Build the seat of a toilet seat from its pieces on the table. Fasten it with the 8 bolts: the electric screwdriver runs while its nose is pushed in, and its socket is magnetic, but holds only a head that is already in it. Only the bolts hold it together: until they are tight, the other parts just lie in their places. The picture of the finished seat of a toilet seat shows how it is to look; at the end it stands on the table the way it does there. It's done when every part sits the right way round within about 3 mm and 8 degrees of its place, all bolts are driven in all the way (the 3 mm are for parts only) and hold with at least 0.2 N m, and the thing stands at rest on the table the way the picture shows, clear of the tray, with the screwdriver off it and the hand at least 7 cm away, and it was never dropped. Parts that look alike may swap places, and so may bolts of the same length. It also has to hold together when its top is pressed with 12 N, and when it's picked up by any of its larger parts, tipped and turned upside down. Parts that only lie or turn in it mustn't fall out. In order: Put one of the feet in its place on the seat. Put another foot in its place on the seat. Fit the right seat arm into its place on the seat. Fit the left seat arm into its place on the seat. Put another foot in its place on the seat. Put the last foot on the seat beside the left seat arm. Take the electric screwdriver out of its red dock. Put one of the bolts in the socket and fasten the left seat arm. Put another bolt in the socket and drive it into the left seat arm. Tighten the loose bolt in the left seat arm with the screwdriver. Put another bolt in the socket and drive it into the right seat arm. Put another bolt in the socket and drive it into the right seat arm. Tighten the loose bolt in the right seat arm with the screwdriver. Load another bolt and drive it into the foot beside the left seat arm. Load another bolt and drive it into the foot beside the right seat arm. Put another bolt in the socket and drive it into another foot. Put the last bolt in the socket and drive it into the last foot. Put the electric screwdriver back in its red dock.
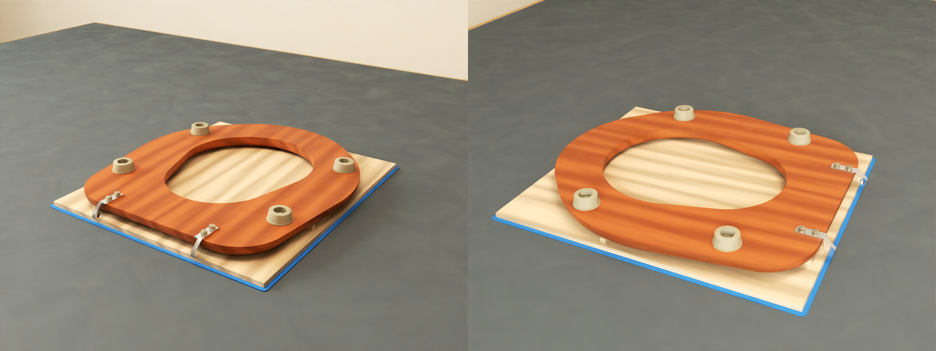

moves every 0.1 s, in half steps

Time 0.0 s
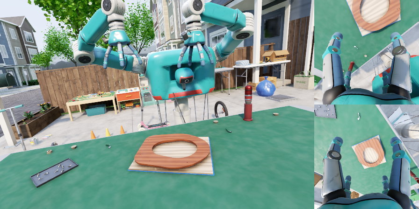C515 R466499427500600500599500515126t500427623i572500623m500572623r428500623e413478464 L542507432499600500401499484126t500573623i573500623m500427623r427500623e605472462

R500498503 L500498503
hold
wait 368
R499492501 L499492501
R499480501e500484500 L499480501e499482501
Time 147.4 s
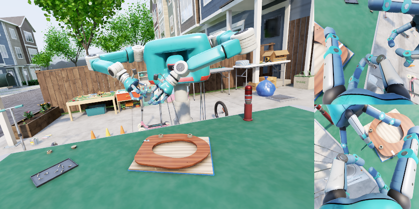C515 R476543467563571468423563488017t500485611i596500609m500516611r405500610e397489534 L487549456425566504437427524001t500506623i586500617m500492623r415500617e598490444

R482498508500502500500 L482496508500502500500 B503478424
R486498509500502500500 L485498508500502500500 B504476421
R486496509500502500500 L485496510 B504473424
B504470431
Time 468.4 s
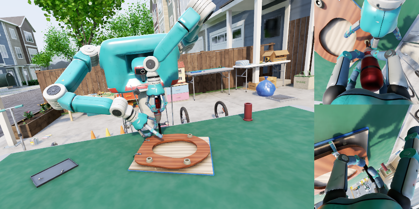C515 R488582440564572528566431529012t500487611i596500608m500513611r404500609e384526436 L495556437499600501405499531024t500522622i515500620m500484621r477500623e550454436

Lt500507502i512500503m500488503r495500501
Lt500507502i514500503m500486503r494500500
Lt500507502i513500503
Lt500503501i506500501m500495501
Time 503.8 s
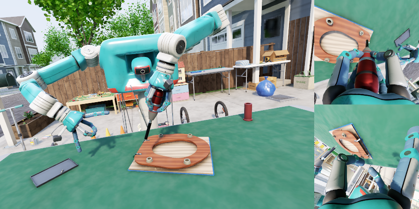C515 R432563406569571516478500598016t500485611i596500608m500515611r404500608e349507451 L494539391463593505445482418024t500519621i518500622m500482622r481500622e564467435

L570514467475578471500i464497471r536497471
L567518470481578471500i464497471r536497471
L563522471484576471500i464497471r536497471
L553526476489570473500i464497471r536497471
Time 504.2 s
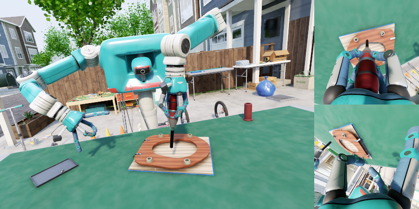C515 R432563406569571516478500598016t500485611i596500608m500515611r404500608e349507451 L512545383490599504404492472024t500519621i518500622m500482622r481500622e560470434

L543530480494558478500i464497471r536497471
L529528486497540486500i464497471r536497471
L518520492498524490500i464497471r536497471
L508510500500512494500i464497471r536497471
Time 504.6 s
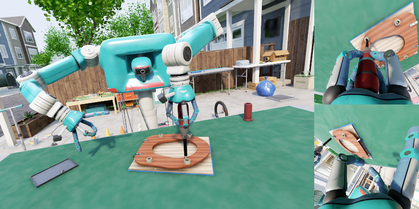C515 R432563406569571516478500598016t500485611i596500608m500515611r404500608e349507451 L518551379502600503400502499024t500519621i518500622m500482622r481500622e556474433

Li464497471r536497471
L500496503i464497471r536497471
Li464497471r536497471
Li464497471r536497471
Li464497471r536497471
Li464497471r536497471
Li464497471r536497471
Li464497471r536497471
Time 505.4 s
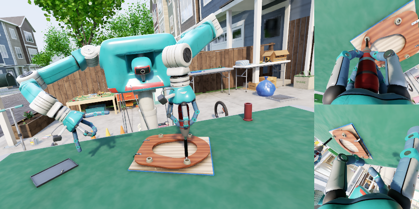C515 R432563406569571516478500598016t500485611i596500608m500515611r404500608e349507451 L518552380502600503400502500024t500519621i518500622m500482622r481500622e556475433

Li464497471r536497471
Li464497471r536497471
Li464497471r536497471
Li464497471r536497471
Li464497471r536497471
Li464497471r536497471
Li464497471r536497471
Li464497471r536497471
Li464497471r536497471
Li464497471r536497471
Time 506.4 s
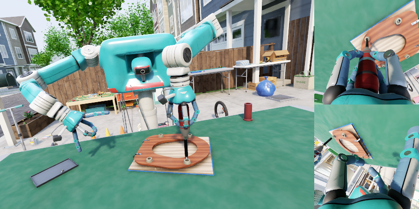C515 R432563406569571516478500598016t500485611i596500608m500515611r404500608e349507451 L518552380502600503400502500024t500519621i518500622m500482622r481500622e556475433

L500498503i464497471r536497470
Li464497471r536497470
L501500501i464497471r536497470
L500500500i464497471r536497470
